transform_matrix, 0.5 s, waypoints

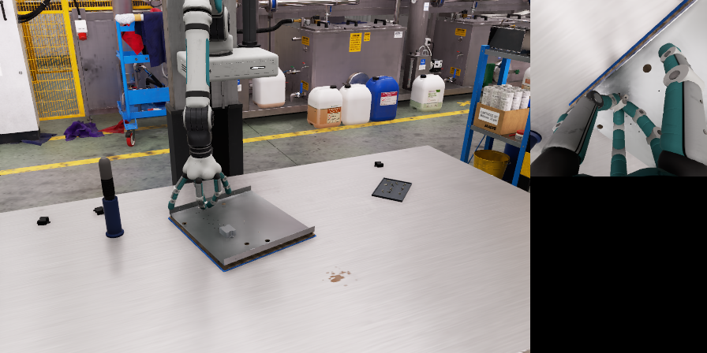R 536 -178 44, -2 2 -100, 99 14 -2, 12, tips 0 -11 146, 89 -29 145, 9 12 146, -9 13 146, -90 -29 145. Base. Camera 1702 -468 650, -85 35 -40, 38 93 0
matrix: -0.137 0.990 -0.023 0.536 0.990 0.138 0.023 -0.178 0.026 -0.020 -0.999 0.044; gripper: 0.012; thumb: 0.000 -0.011 0.146; index: 0.089 -0.029 0.145; middle: 0.009 0.012 0.146; ring: -0.009 0.013 0.146; little: -0.090 -0.029 0.145
base: 0.000 0.000 0.000

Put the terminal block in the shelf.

matrix: -0.136 0.991 -0.022 0.536 0.991 0.136 0.020 -0.179 0.023 -0.019 -1.000 0.042; gripper: 0.000; thumb: 0.000 0.003 0.138; index: 0.088 -0.029 0.145; middle: 0.005 -0.001 0.139; ring: -0.007 0.003 0.141; little: -0.089 -0.029 0.145
